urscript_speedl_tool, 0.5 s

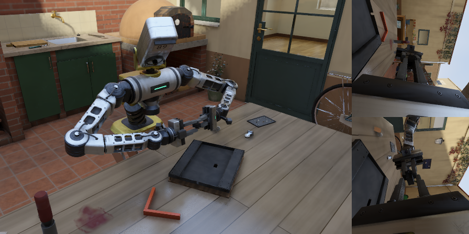R 85 560 1086, 81 -1 59, -11 -98 14, 30. L 104 561 1109, -63 -4 -78, -11 -98 14, 16. Base. Camera 748, 0 43 90, 100 -1 0

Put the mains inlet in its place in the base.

speedl(in_tool([-0.008, 0.002, -0.124, 0.00, 0.00, 0.00]), a=5) # right
rq_move(185) # right
speedl(in_tool([0.000, 0.000, 0.000, 0.00, 0.00, 0.00]), a=5) # left
rq_move(255) # left
set_base([0.000, 0.000, 0.000])
